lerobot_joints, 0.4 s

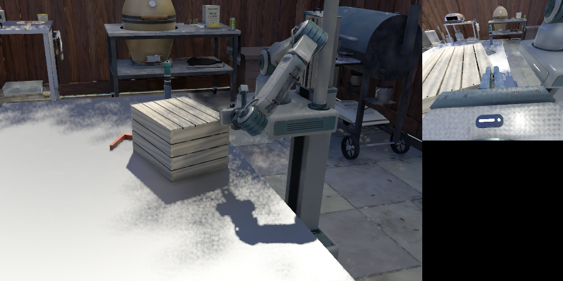R joints -83 63 -41 86 -16 102 -46, 367 272 216, 0 -98 -18, -100 0 2, 6. Torso joints 530. Base. Camera 855 1555 662, -30 -88 -37, -95 31 2
{"j1.pos": -83.5, "j2.pos": 63.4, "j3.pos": -40.8, "j4.pos": 86.4, "j5.pos": -16.3, "j6.pos": 101.6, "j7.pos": -46.3, "grip.pos": 6, "t1.pos": 529.6, "forward.pos": 0.0, "left.pos": 0.0, "turn_left.pos": 0.0}

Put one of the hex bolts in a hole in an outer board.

{"j1.pos": -83.5, "j2.pos": 63.8, "j3.pos": -40.5, "j4.pos": 86.4, "j5.pos": -16.1, "j6.pos": 101.3, "j7.pos": -45.9, "grip.pos": 0, "t1.pos": 529.6, "forward.pos": 0.0, "left.pos": 0.0, "turn_left.pos": 0.0}
